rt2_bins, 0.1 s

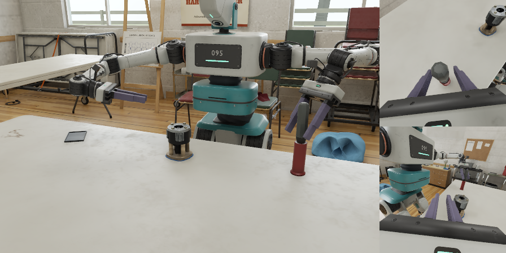R 389 -211 187, -37 91 -19, 93 38 0, 23. L 420 379 146, 47 -34 -81, -62 -79 -2, 70. Base. Camera 1467 507 515, -85 -41 -33, -43 90 -1

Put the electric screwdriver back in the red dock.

0 128 128 128 128 128 128 209 125 130 133 128 128 128 116 128 128 128
